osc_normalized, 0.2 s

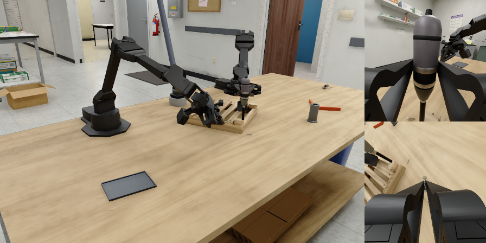R 552 -238 121, 11 69 -72, 77 -52 -38, 2. L 487 -29 182, 66 -75 8, -75 -66 -1, 35. Camera 1199 -961 512, -71 59 -37, 64 77 0

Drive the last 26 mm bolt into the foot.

[0.002, 0.001, 0.007, 0.001, -0.006, 0.000, 1.00, 0.000, 0.000, -0.002, 0.000, 0.000, 0.000, 0.25]
